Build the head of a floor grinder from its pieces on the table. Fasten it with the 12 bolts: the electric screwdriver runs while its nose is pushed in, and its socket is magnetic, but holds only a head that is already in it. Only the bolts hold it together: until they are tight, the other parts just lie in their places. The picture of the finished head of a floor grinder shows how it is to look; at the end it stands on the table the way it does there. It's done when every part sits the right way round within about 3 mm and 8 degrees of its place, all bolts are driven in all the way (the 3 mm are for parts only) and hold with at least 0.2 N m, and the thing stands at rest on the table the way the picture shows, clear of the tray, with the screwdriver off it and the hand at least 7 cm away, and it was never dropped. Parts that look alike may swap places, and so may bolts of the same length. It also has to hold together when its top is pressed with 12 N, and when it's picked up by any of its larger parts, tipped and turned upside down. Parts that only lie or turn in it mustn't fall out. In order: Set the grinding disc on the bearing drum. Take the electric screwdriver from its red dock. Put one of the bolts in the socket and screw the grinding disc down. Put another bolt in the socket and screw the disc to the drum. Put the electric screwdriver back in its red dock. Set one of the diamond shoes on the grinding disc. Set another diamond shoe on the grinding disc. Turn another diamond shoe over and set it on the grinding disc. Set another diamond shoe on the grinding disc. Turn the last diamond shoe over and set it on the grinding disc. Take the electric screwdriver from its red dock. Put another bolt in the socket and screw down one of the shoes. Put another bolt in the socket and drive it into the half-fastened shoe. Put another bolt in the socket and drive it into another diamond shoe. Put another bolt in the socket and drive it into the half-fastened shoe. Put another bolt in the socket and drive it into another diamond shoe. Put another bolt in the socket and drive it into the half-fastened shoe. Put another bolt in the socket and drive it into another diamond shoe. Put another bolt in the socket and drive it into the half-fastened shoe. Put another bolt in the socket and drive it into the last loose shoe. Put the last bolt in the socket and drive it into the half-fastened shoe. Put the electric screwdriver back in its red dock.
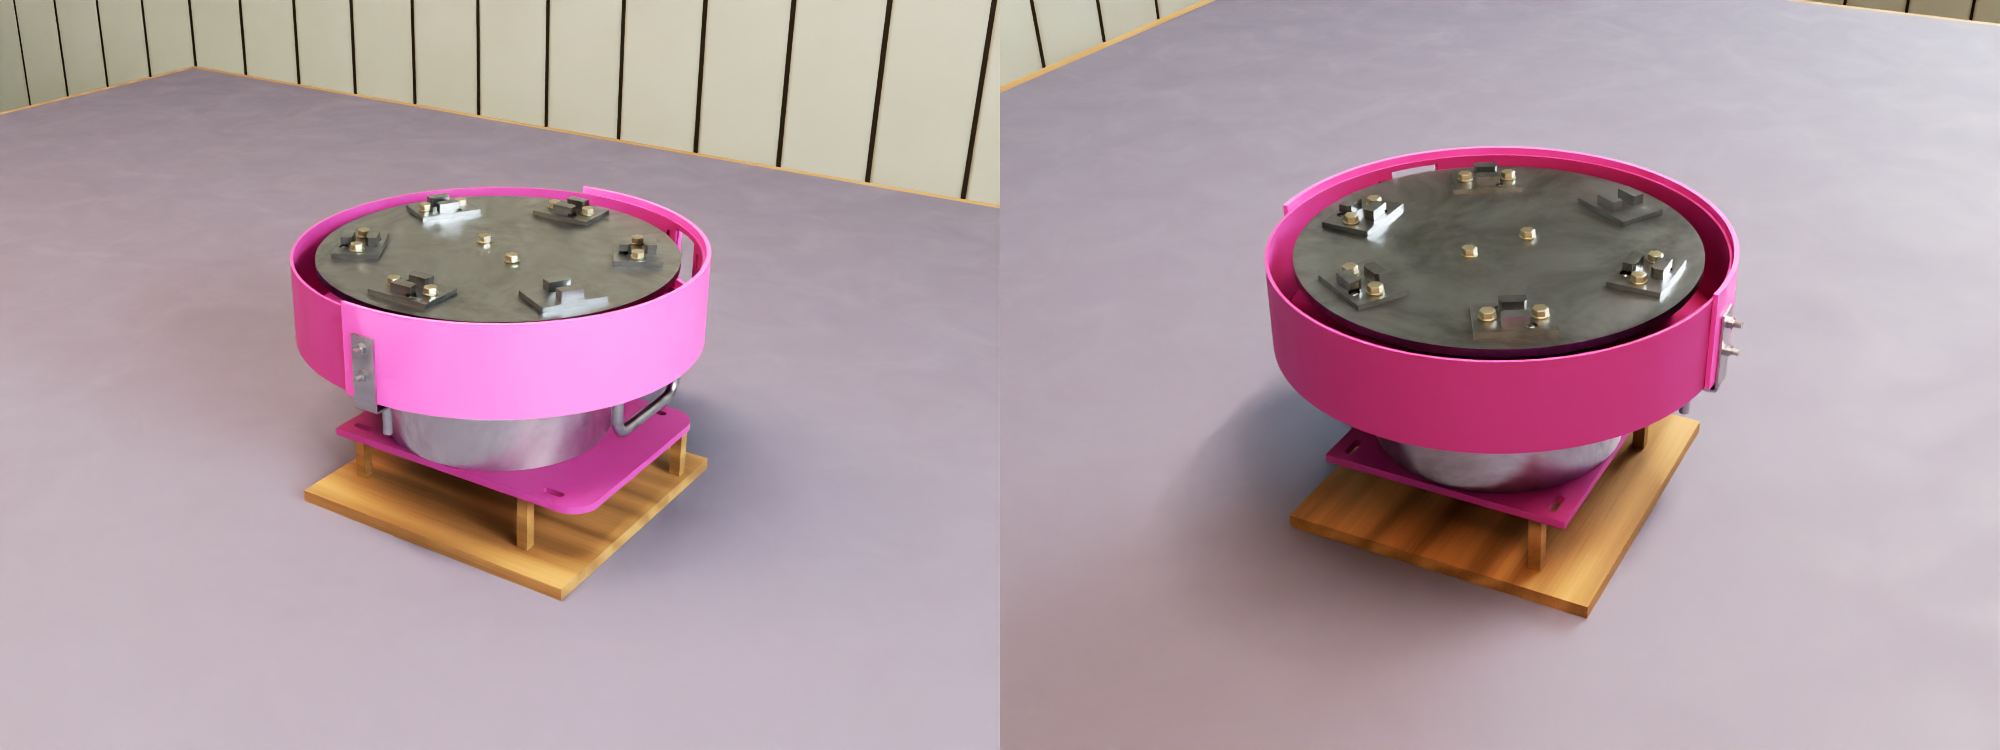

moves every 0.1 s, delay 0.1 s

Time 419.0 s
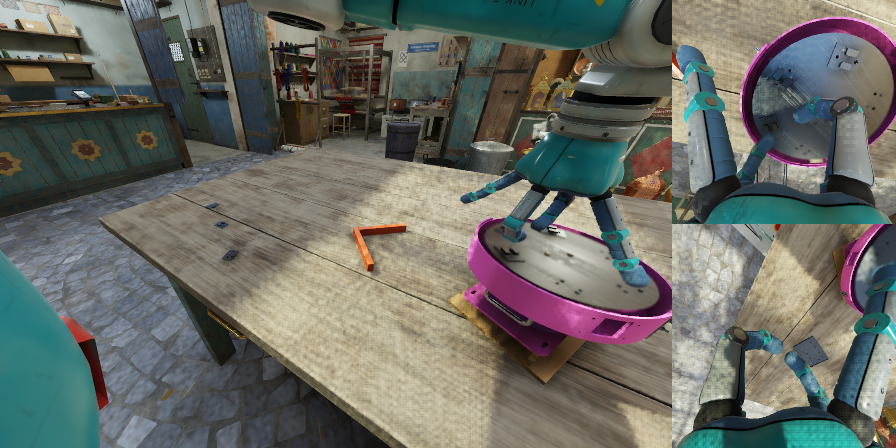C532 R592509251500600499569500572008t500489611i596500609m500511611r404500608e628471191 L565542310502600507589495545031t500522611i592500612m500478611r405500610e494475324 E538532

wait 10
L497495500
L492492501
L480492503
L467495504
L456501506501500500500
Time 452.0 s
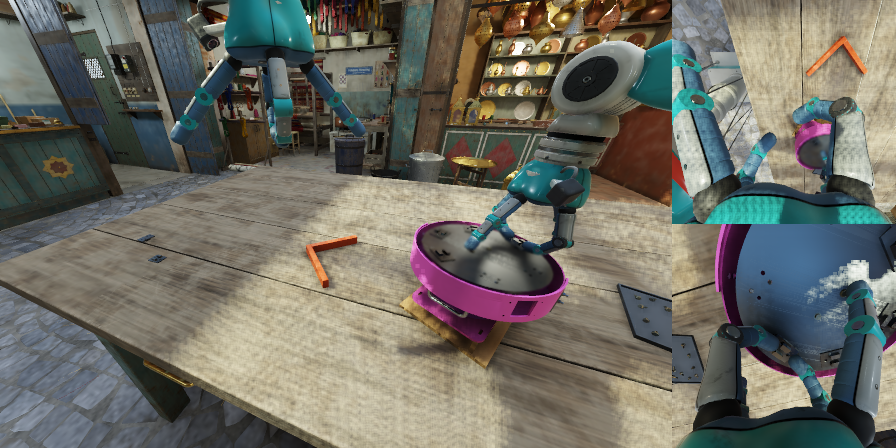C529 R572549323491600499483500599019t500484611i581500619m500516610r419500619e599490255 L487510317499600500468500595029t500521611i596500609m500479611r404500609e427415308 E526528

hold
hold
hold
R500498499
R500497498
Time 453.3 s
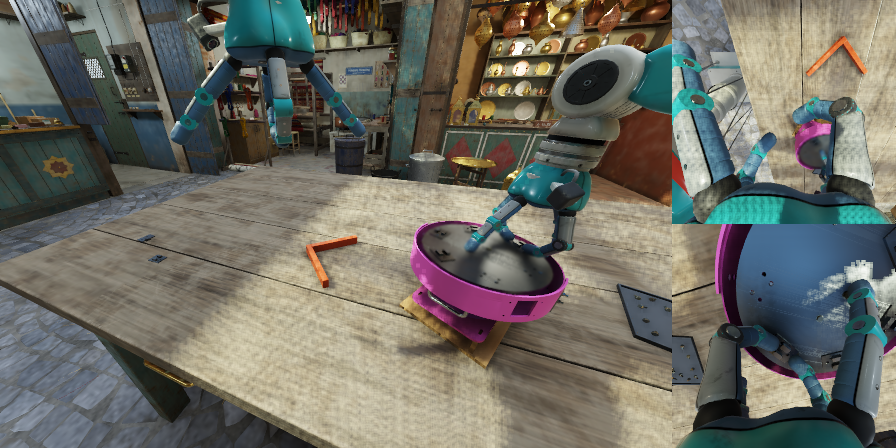C529 R573549323491600499483500599019t500484611i582500618m500516610r419500619e599491255 L487510317499600500468500595029t500521611i596500609m500479611r404500609e427415308 E526528

hold
hold
hold
R501500499
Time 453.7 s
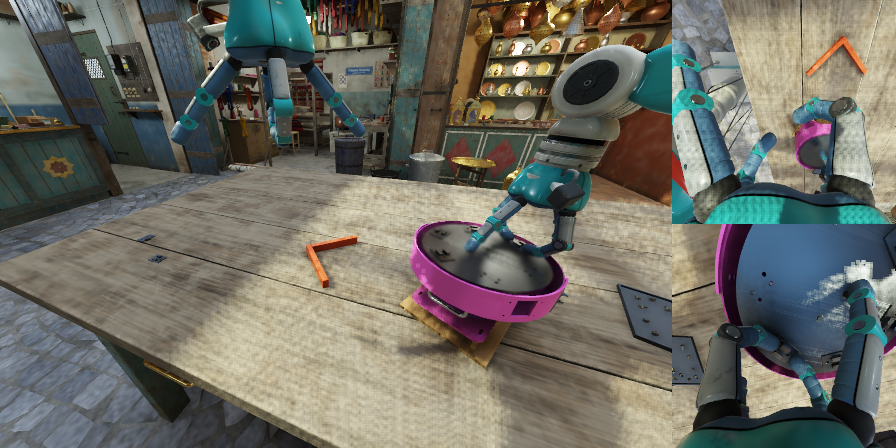C529 R573549323491600499483500599019t500484611i582500618m500516610r419500619e599491254 L487510317499600500468500595029t500521611i596500609m500479611r404500609e427415308 E526528

hold
R501501500
hold
R500500500
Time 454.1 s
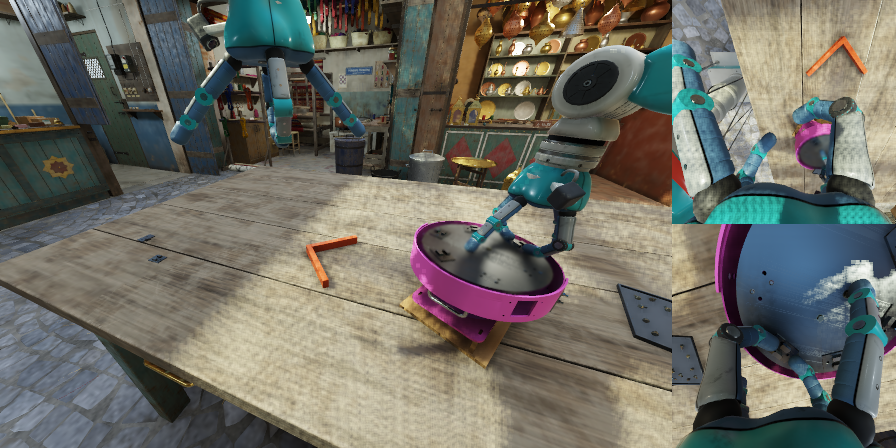C529 R573549323491600499483500598019t500484611i583500618m500516610r419500619e599491255 L487510317499600500468500595029t500521611i596500609m500479611r404500609e427415308 E526528

hold
R499500500m500496499
R499499499
hold
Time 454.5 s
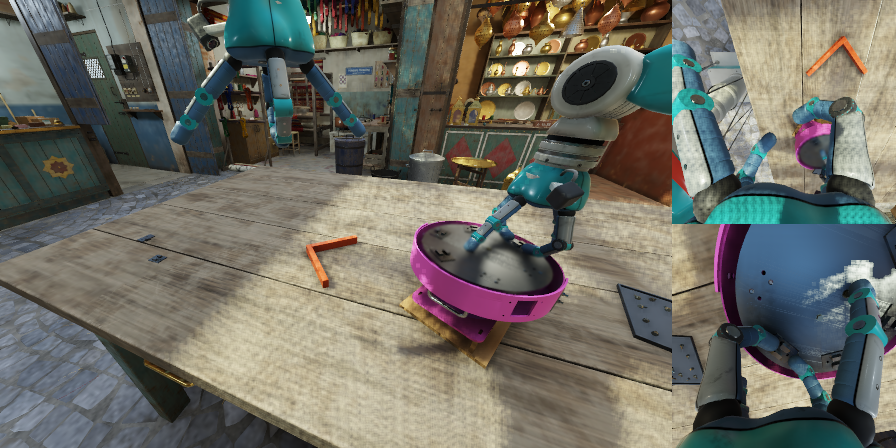C529 R573549323491600499483500599019t500484610i583500618m500516610r419500619e599491255 L487510317499600500468500595029t500521611i596500609m500479611r404500609e427415308 E526528

R499500498m500496498
R500500497
hold
R501500498
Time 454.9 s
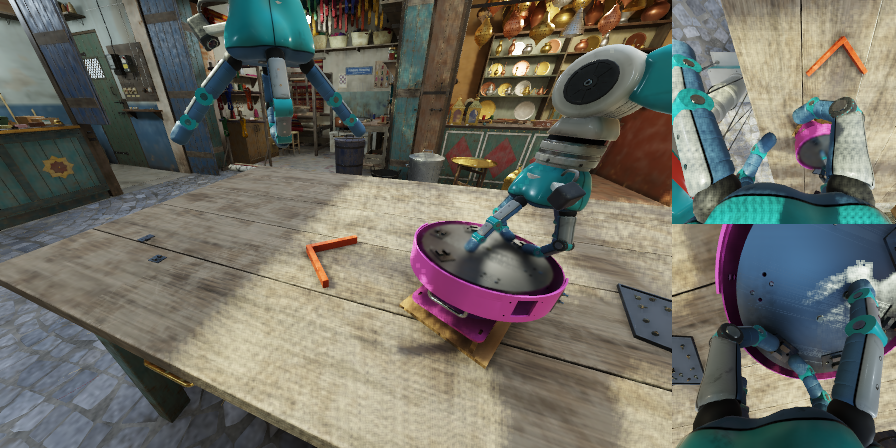C529 R573549323491600499483500599019t500484610i583500618m500516610r419500619e599491254 L487510317499600500468500595029t500521611i596500609m500479611r404500609e427415308 E526528

hold
R500499499
R499499500
hold
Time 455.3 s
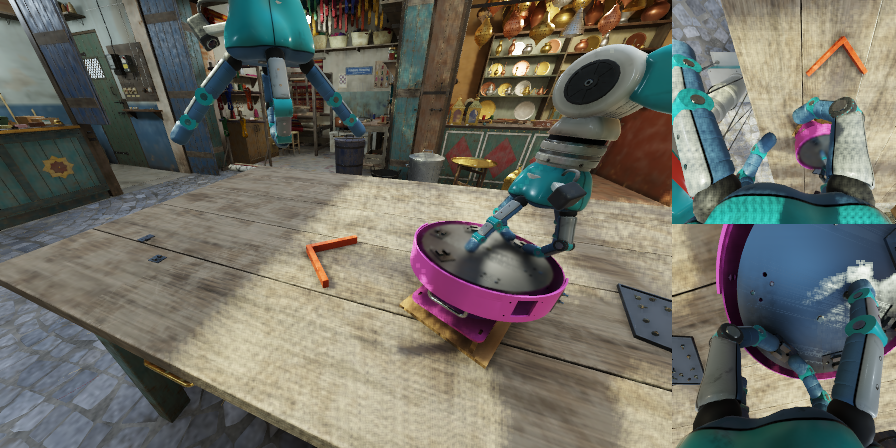C529 R573549323491600499483500599019t500484610i583500618m500516610r419500619e599491254 L487510317499600500468500595029t500521611i596500609m500479611r404500609e427415308 E526528

hold
hold
hold
hold
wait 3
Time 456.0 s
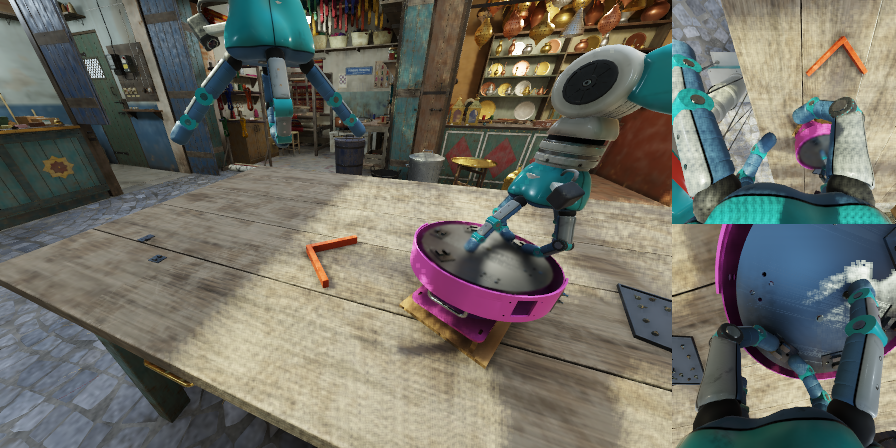C529 R573549323491600498483500599019t500484610i583500618m500516610r419500619e599491255 L487510317499600500468500595029t500521611i596500609m500479611r404500609e427415308 E526528

hold
R499501500
R499502500
hold
R500502499m500497499
